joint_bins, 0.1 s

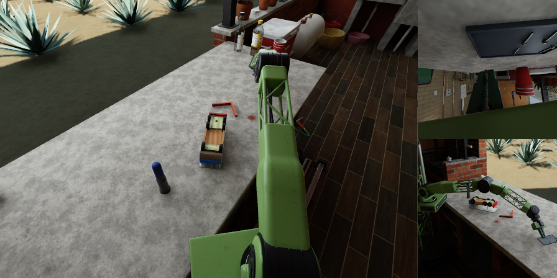R joints 15 73 46 111 -40 84, 1217 -460 46, 39 -73 -57, 81 56 -16, 6. Torso joints 580. Base. Head -8 48. Camera 19 184 739, 66 -9 -74, -14 -99 0

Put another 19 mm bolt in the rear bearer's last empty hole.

128 120 142 120 134 130 0 128 128 128 128 128 128
